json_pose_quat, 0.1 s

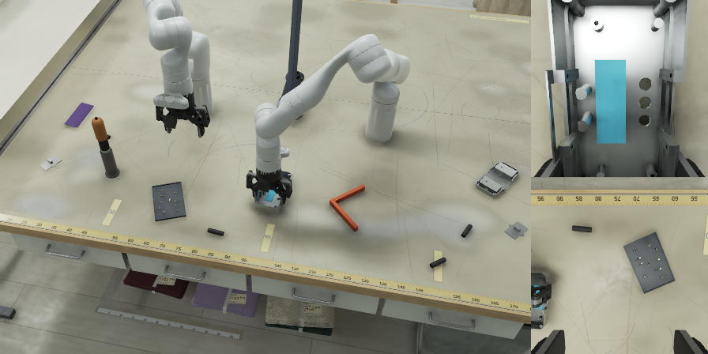R 498 -217 301, 0 0 -100, 0 -100 0, 85. L 463 16 34, 1 1 -100, 12 99 1, 79. Camera 1592 259 1328, -68 -15 -72, -21 98 -1
{"right": {"position": [0.498, -0.217, 0.301], "rotation": [0.001, 1.000, 0.000, 0.000], "gripper": 0.085}, "left": {"position": [0.463, 0.016, 0.034], "rotation": [0.003, 0.061, 0.998, 0.006], "gripper": 0.079}}

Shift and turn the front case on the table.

{"left": {"position": [0.462, 0.016, 0.031], "rotation": [0.002, 0.061, 0.998, 0.006], "gripper": 0.070}}
